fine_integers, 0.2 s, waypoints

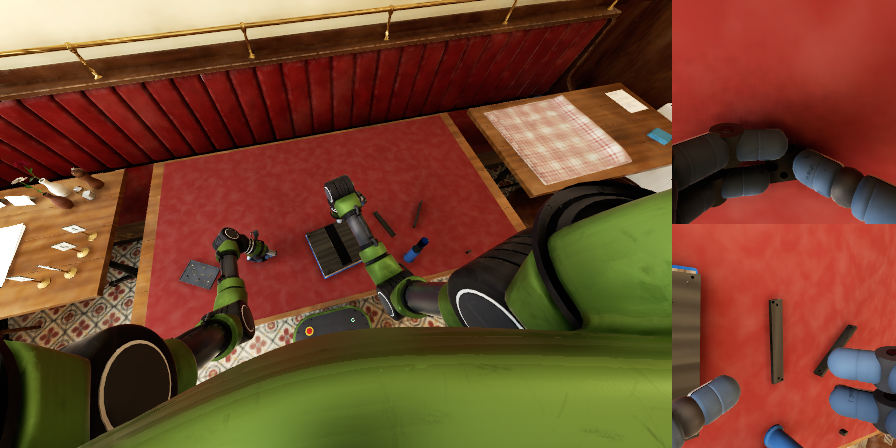R 518 -195 958, 29 -58 -76, 33 -69 65, 47, tips 0 -32 130, 12 31 131, -12 32 131. L 472 228 764, 0 -1 -100, -14 -99 1, 7, tips 0 14 129, 12 -7 130, -12 -14 130. Base. Camera 94 -14 1737, 43 -10 -90, -23 -97 0
51816,-19500,95836,23861,5473,2111,4673,0,-3235,13009,1151,3126,13109,-1152,3170,13075,47188,22815,76394,31283,-2157,70,720,0,1360,12902,1151,-694,12973,-1152,-1446,13037,0,0,0

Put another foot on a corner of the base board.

51823,-19498,95831,23865,5472,2115,4687,0,-3231,13016,1151,3100,13107,-1152,3116,13075,47175,22863,76769,31283,-2166,71,275,0,1126,12771,1151,-652,12952,-1151,-1216,12949,-1,-14,-3
